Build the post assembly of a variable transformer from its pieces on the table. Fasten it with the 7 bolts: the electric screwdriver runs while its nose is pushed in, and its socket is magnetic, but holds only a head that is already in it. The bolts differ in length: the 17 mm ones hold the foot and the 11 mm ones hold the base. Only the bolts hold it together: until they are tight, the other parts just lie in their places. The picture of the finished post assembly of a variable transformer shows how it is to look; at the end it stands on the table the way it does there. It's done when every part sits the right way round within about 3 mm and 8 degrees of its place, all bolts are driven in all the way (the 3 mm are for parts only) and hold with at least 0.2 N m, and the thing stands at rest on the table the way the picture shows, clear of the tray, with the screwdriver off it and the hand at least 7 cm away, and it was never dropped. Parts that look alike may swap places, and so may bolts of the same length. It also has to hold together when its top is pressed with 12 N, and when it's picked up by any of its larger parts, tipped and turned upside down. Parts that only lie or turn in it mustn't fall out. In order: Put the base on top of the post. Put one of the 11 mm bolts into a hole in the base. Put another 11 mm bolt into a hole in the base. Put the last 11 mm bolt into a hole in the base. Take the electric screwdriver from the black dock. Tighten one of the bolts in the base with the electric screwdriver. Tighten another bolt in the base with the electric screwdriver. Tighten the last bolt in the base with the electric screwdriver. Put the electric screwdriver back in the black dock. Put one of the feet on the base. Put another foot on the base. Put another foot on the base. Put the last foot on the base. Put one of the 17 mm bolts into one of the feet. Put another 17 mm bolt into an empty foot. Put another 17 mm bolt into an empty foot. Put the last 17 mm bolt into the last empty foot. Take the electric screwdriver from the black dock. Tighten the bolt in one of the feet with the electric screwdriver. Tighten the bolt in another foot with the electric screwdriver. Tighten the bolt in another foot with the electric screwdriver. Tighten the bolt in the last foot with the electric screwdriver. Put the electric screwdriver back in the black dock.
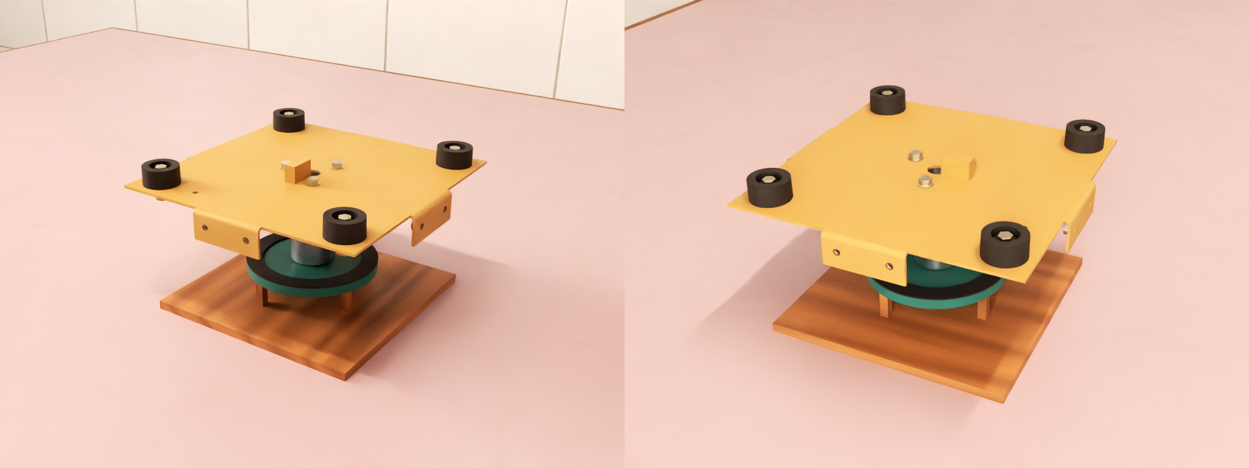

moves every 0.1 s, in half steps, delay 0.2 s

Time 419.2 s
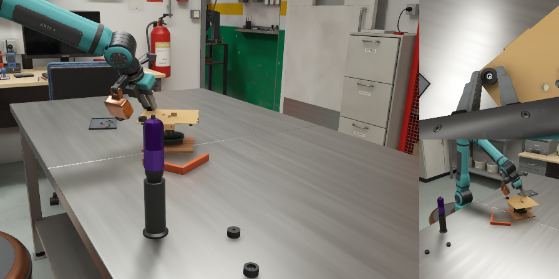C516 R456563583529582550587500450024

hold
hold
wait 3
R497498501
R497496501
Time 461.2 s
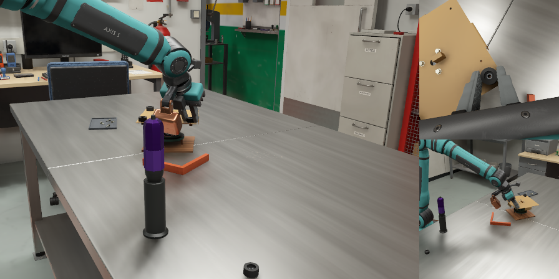C516 R490564547521582554593500464024

hold
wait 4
R499498497500500500514
R499498497500500500510
hold
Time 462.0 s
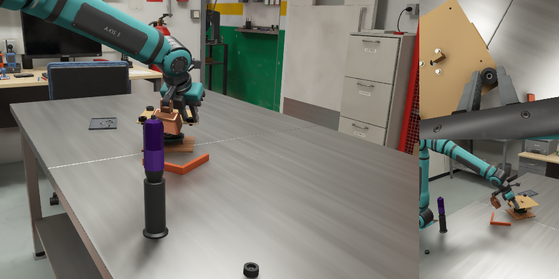C516 R490564547521582553593500464024

hold
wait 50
R498496499
R498486499
R499474497
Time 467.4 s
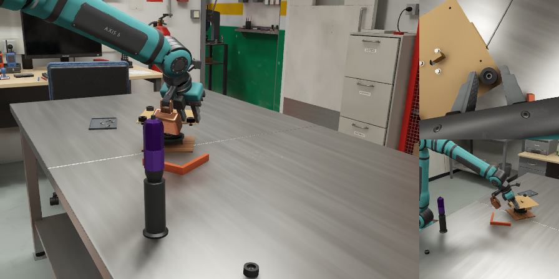C516 R490564547521582553593500464034

R499462494
R500454486
R508456467496500502500
R517460442493500503523
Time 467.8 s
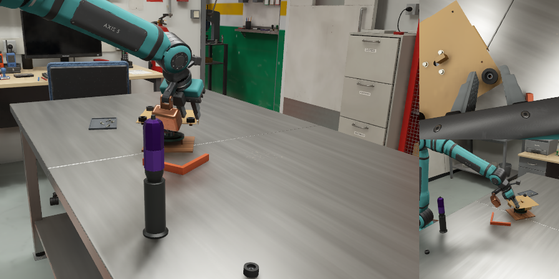C516 R490560547521582553593500464034

R534474414489500505500
R548486393488500504500
R558496375487500505500
R562504368485500504500
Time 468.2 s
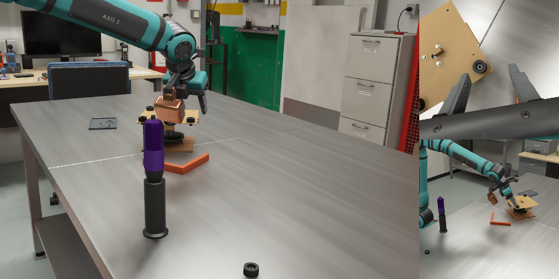C516 R493555539519584551593500464057

R564510365485500504500
R566514366485500504500
R568514367484500506500
R565512368484500506500
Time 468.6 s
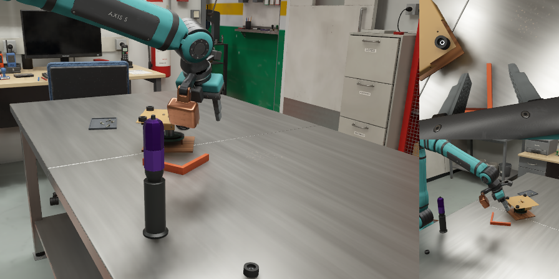C516 R502556519517588545593500464057

R563508367484500506500
R558506363484502506500
R552508362484502506500
R547510358484500506500
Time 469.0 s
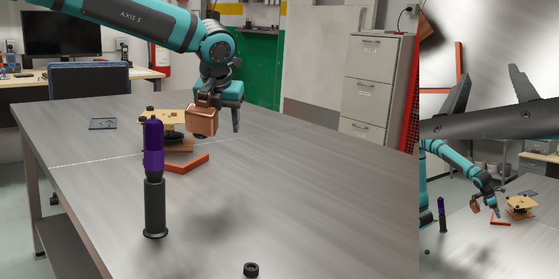C516 R512558500514592538594500465057

R538512357482500505500
R531512354483500503500
R523512351483500503500
R517512350484500506500
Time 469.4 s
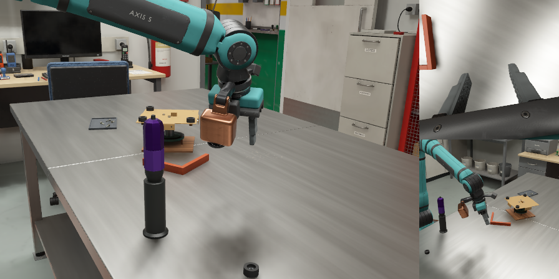C516 R520560479511595531593501464057

R509512347484500506500
R500512346484500506500
R490510346484500506500
R483510346484500506500
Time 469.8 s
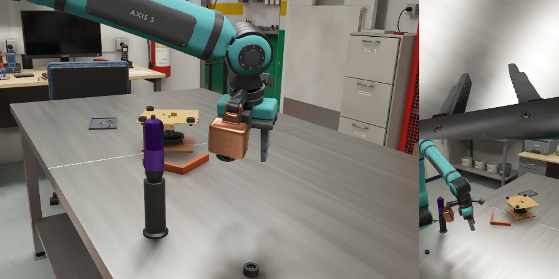C516 R522562456508597523594500465057

R480508347484500506500
R479508348483500503500
R478510350483500503500
R478512353483500503500
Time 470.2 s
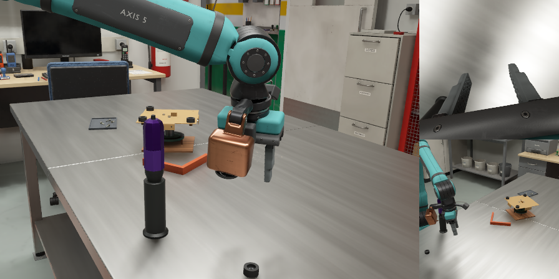C516 R521563433505599516594501465057

R482514362484500506500
R484518373487500505500
R489524394487500505500
R493534413488500504500
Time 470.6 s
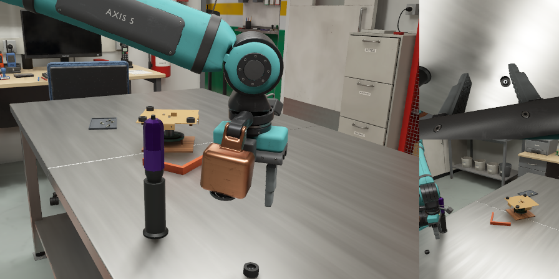C516 R518565411503600509594500465057

R497546436488500504500
R499556451491500503500
R500556468492500502500
R499546480
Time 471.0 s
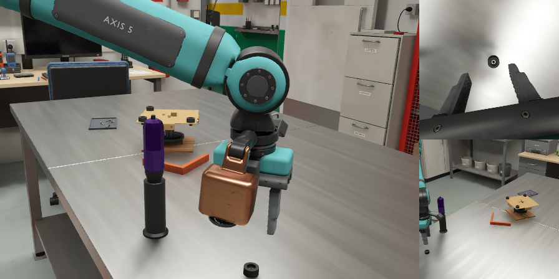C516 R517571398501600503594500465057

R498530489
hold
R498506499
hold
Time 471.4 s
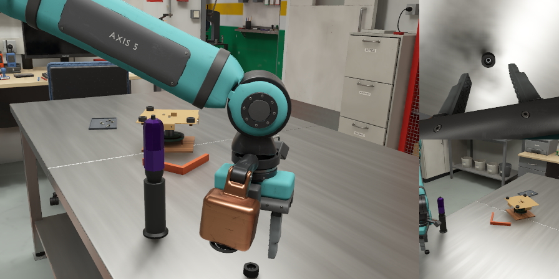C516 R517578395500600500594500465057

hold
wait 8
R499500502500500500479
R499508504
R500516507
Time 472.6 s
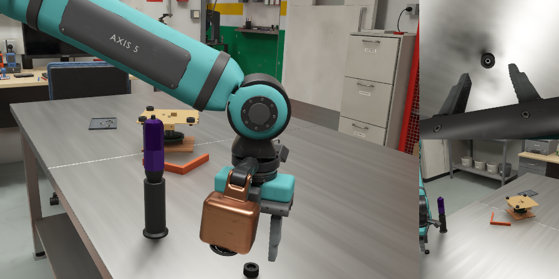C516 R517579395500600500594500465057

R502526508
R502532508
R500534507
R498532506
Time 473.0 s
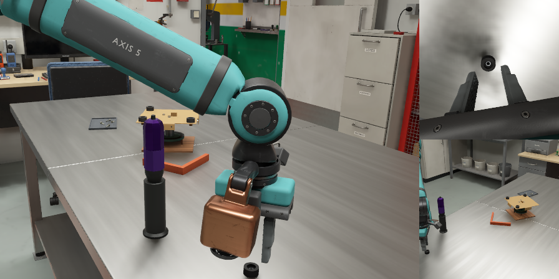C516 R518581395500600500594500465036

R498526503
R499520502
hold
hold
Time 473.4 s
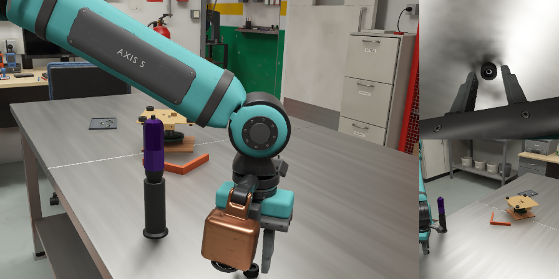C516 R518586396500600500594500465036

hold
hold
hold
hold
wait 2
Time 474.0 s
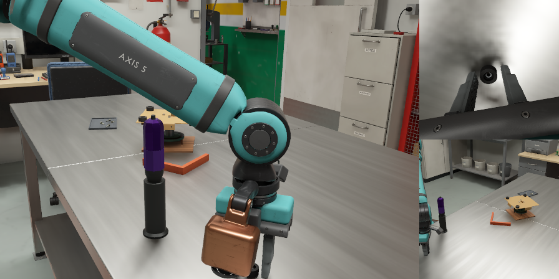C516 R518588396500600500594500465036

hold
hold
hold
R499498502500500500465
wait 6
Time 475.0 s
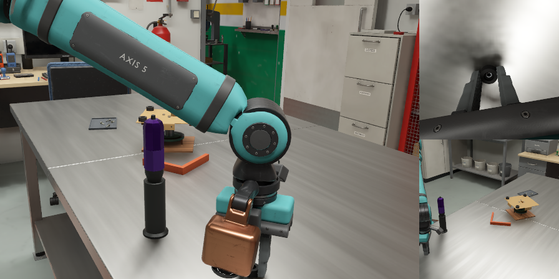C516 R518588396500600500594500465024

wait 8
R497490501
R497480501
R498464503
R497452505
R497440515
R494430527
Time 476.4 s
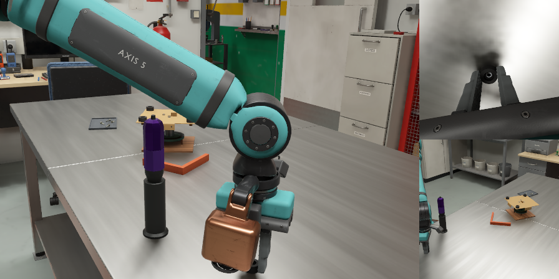C516 R518585396500600500594500465024

R490428554500498500500
R486434585
R482448613
R479462635500498500500
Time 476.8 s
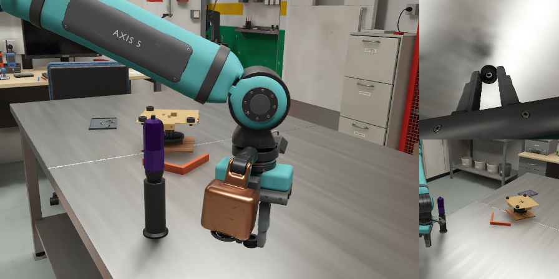C516 R517575401500600500594500465024

R477474646
R473482651503496499500
R472486650
R470484649
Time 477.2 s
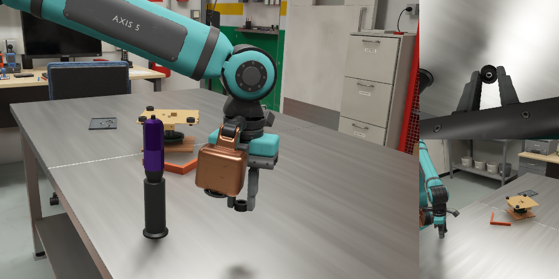C516 R515570421500600499594499466024

R470484649502498501500
R471482651
R474482654502498501500
R477482653
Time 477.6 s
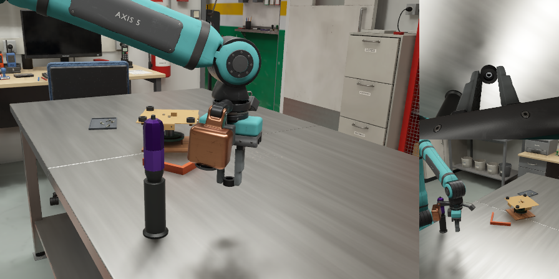C516 R511568443500600500594500467024

R478484651503496499500
R478484651
R476486650
R473486651
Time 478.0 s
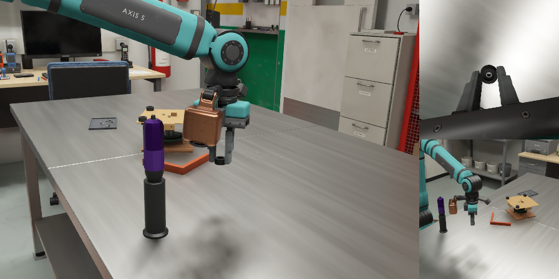C516 R507565466500600500595500468024

R473486651502498501500
R474488649
R476488650502496501500
R477488649
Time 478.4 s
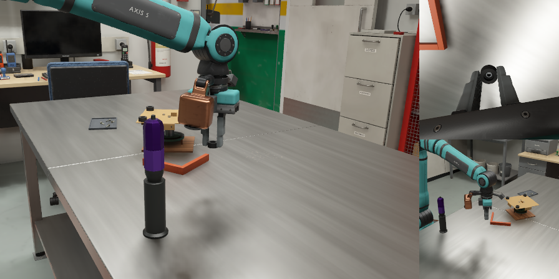C516 R504563488500600500595500469024

R477488649
R474484649
R474484649
R476484650501498498500
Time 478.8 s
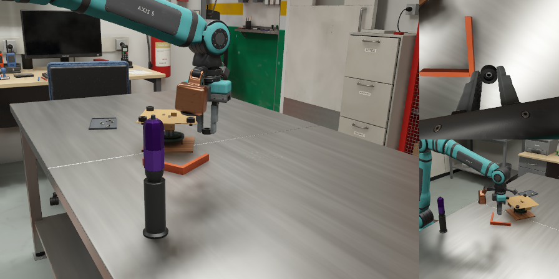C516 R500562511500600500596500470024

R478486651
R477486653502496501500
R478486651
R479486650502496501500
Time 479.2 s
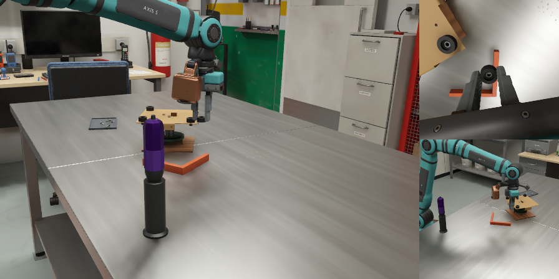C516 R497560534501600500596499471024

R479486645
R479484642
R478488632
R481492622
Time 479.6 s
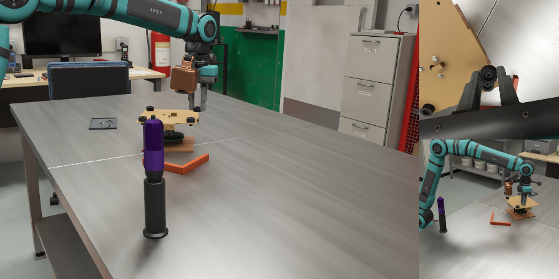C516 R494558556500600500596500473024

R484504603502498501500
R486518585
R490528561
R493532539
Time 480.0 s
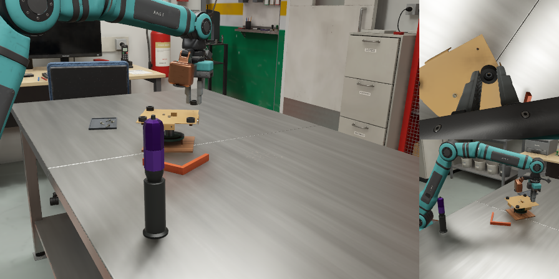C516 R491557575500600500596500473024

R497524519
hold
R499506502
hold
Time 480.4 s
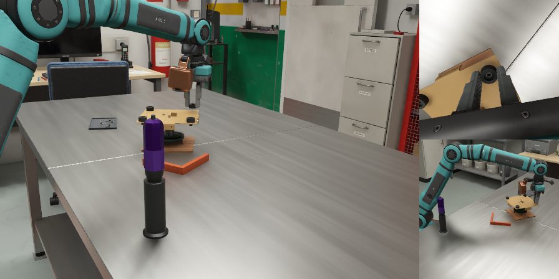C516 R490562581500600500596500474024

hold
R499498497
hold
hold
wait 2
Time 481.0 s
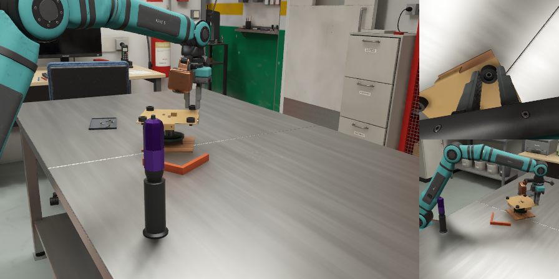C516 R490563582500600500596500474024

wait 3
R499498497
R502502497
R503506495
R503508495
R501508496
R499506497
R498504499
